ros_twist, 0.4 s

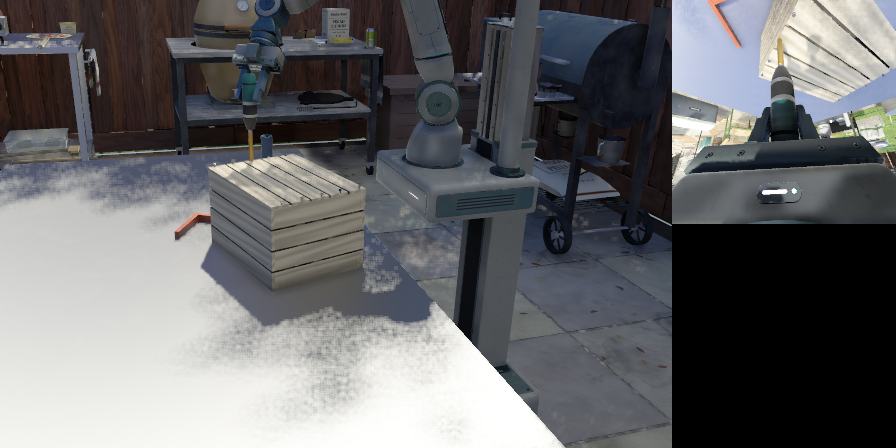R 555 8 349, 37 45 -81, -77 64 0, 34. Base. Camera 855 1555 662, -30 -88 -37, -95 31 2

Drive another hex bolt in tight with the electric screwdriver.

twist: {linear: {x: -0.002, y: -0.002, z: 0.018}, angular: {x: 0.00, y: 0.00, z: 0.00}}
gripper: {position: 0.000}
cmd_vel: {linear: {x: 0.000, y: 0.000}, angular: {z: 0.000}}
